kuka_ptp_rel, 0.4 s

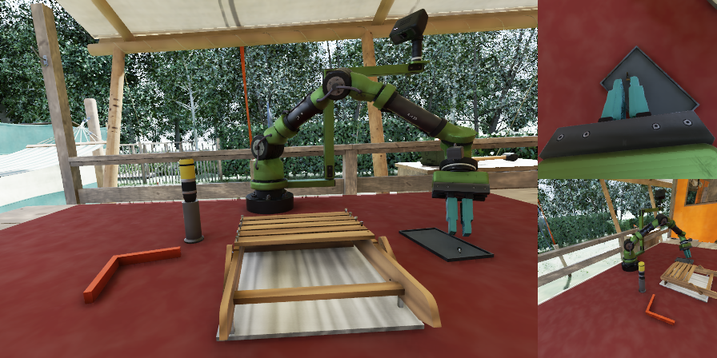R joints -48 54 23 75 -82 81 -83, 360 404 42, 50 -27 -82, -47 -88 0, 12. Camera 864 39 243, -99 -4 -16, -4 100 -5

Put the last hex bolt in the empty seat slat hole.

PTP_REL {A1 -1.31, A2 2.35, A3 -3.13, A4 -0.32, A5 -3.38, A6 -0.81, A7 2.74}
